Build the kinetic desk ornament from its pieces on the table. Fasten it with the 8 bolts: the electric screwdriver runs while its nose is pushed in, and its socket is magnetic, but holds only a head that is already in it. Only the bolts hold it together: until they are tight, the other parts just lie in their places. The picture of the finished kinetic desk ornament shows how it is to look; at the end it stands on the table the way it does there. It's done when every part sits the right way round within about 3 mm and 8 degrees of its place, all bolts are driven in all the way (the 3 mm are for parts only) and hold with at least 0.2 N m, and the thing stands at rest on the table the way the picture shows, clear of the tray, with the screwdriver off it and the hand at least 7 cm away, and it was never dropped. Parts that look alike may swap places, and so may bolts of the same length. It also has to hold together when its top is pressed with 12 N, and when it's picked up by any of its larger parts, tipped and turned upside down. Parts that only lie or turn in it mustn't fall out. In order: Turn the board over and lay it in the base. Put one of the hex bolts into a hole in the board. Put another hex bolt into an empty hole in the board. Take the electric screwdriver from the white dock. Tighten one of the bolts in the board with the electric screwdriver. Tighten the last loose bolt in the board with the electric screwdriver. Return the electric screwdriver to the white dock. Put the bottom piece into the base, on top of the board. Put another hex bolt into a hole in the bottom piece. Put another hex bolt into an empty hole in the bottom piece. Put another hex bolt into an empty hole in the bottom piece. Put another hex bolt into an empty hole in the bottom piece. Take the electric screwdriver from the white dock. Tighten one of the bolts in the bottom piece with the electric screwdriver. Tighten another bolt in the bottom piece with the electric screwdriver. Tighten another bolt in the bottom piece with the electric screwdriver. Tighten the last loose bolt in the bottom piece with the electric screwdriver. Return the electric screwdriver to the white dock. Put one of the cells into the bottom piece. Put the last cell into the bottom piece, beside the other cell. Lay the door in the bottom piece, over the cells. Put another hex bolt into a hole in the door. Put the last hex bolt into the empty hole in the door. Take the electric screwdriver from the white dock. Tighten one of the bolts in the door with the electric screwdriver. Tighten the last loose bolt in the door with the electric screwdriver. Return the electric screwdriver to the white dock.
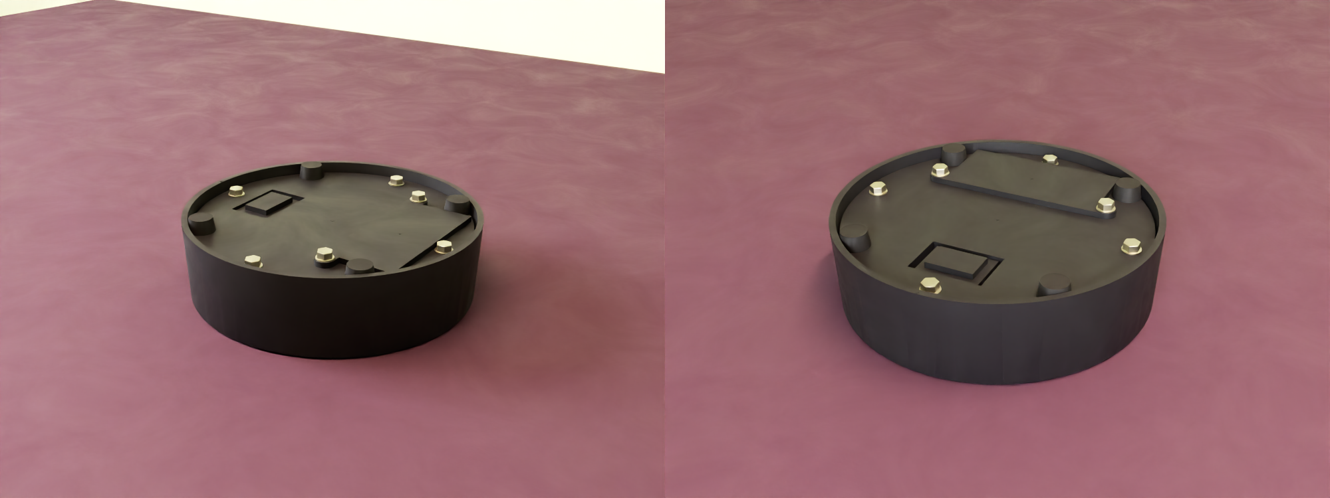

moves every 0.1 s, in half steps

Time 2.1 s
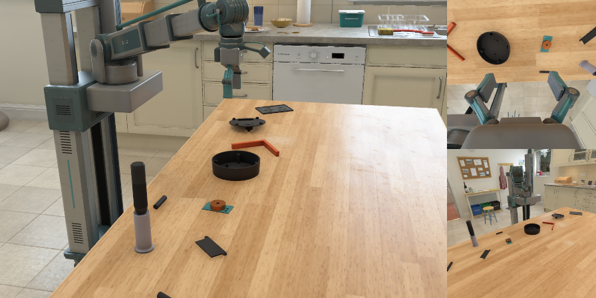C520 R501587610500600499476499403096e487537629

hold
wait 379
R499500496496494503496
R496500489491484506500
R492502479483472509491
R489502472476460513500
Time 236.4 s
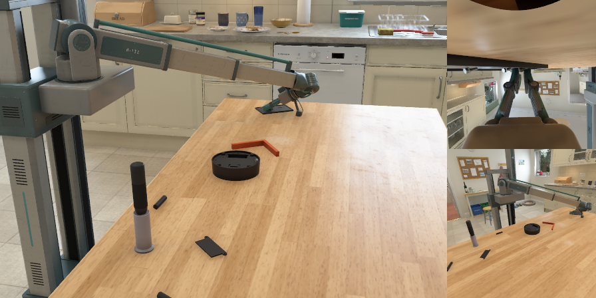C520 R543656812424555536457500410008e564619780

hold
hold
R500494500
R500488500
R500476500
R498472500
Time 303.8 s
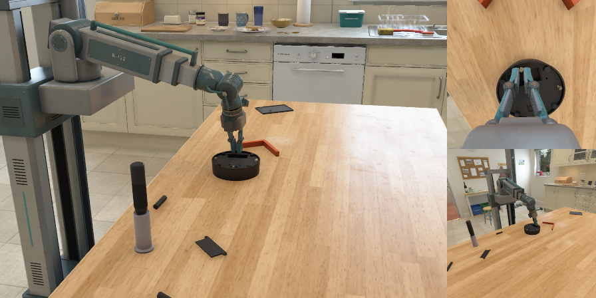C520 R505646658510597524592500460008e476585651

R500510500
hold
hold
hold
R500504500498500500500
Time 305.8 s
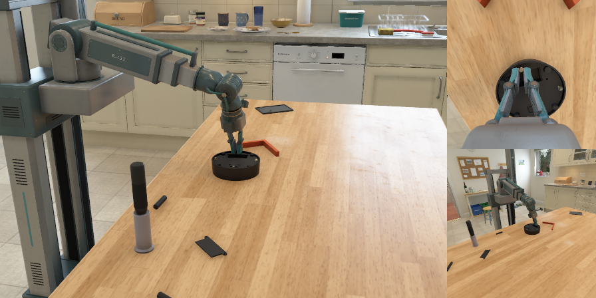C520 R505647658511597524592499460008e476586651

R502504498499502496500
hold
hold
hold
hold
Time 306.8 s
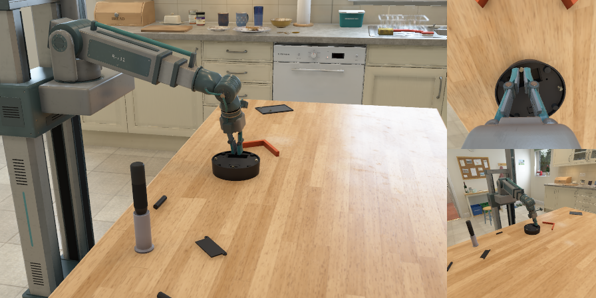C520 R505647658513596523591498459008e475586651

hold
hold
hold
hold
hold
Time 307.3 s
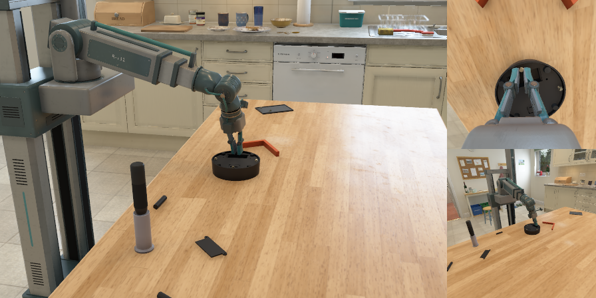C520 R505647658513596523591498459008e475586651

hold
R500500500
hold
R500502500498500500515
R500502500498500500506
hold
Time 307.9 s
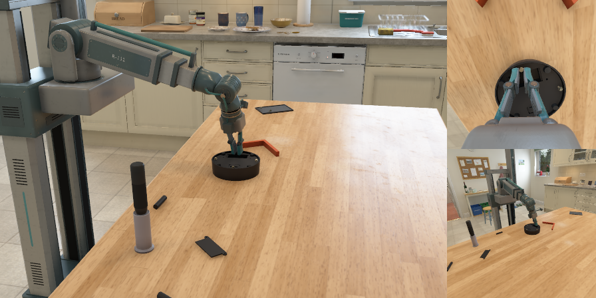C520 R505648658513597523591497459012e475586652

R500500500500500500500
hold
hold
hold
hold
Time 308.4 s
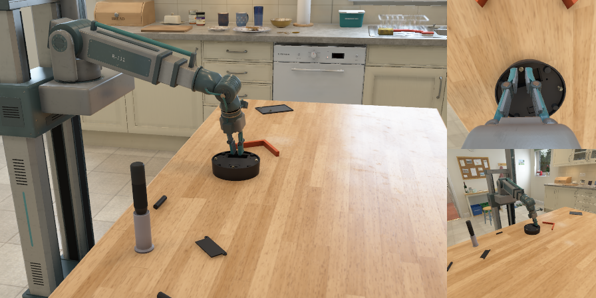C520 R505648658513596523591497459014e475586652

hold
hold
hold
hold
hold
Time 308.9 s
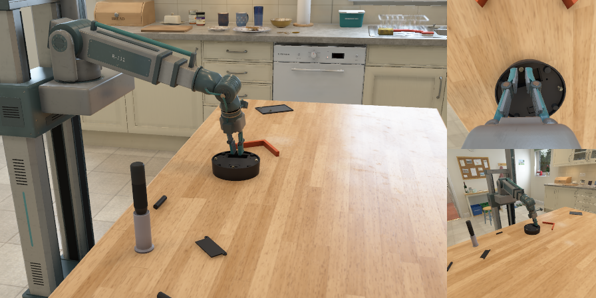C520 R505648658513596523591497459014e475586652

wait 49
R500494500
R500478500
R500462500
R500456498
R500460498
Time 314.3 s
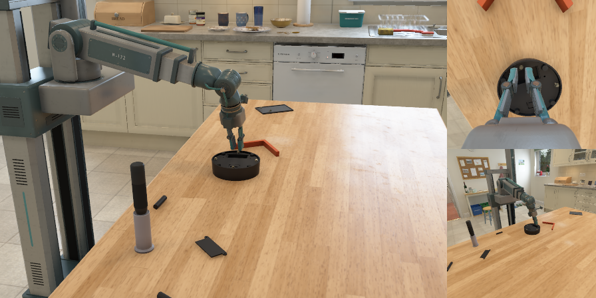C520 R505643658513596523591497459014e475583652

hold
hold
hold
R500498500
hold
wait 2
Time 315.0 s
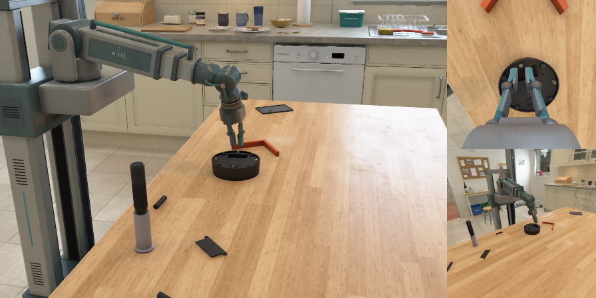C520 R505640657513596523591497459014e475580652

B500494500
B501483500
B501469500
B500456500
B500446500
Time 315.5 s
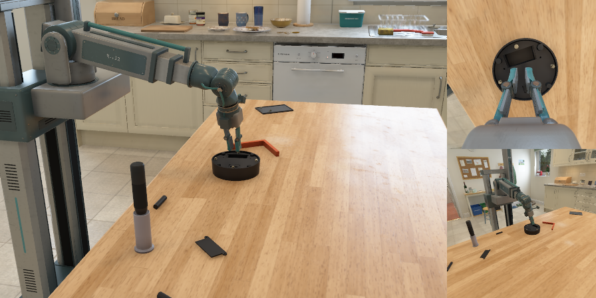C520 R502640644513597523591497459014e472580641

B501439500
B502434499
B502432499
B501434500
B500439500
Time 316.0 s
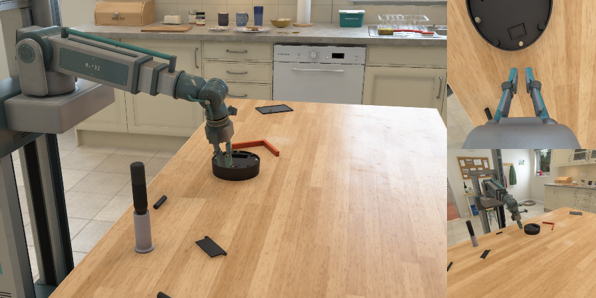C520 R494640611513596523591497459014e464580609

B501447500
B501457500
B501469500
B500482500
hold
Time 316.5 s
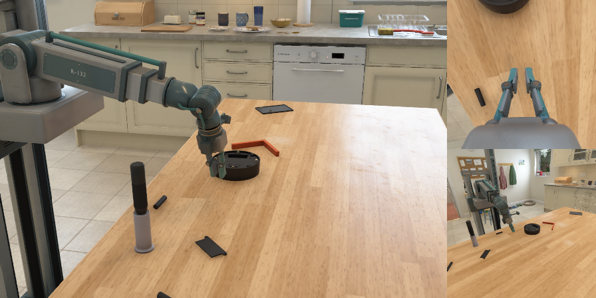C520 R490640594513596523591498459014e460580589

hold
hold
hold
hold
hold
hold
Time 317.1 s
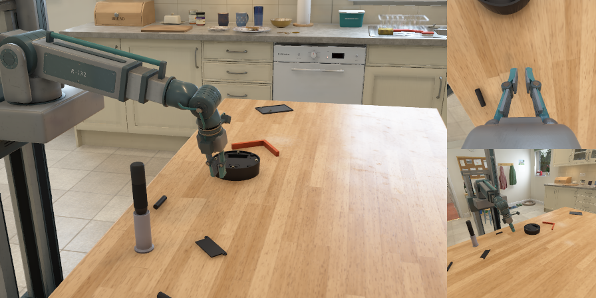C520 R490640595513596523591497459014e460580589

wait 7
R500498500
R500482500
R498460498500500500505
R495428493
R489398484498500500506
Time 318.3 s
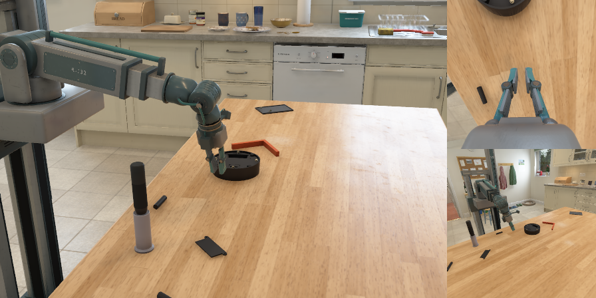C520 R490635594513596523591497459015e459577589

R480380469496500503500
R471374454496500503505
R458378437494500503500
R449386422492500503505
R437400410491500506500
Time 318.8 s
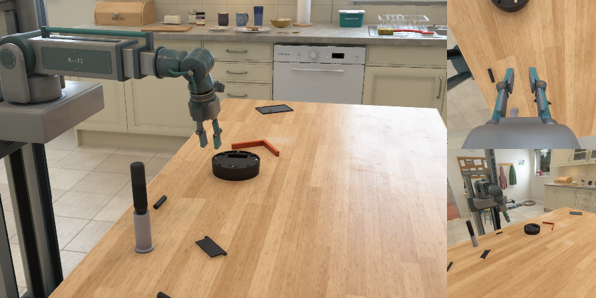C520 R485613586512597520591497459033e455558583

R431414401489500506506
R424430394489500508500
R421444390489500508507
R420456385487500508500
R419464381487500506504
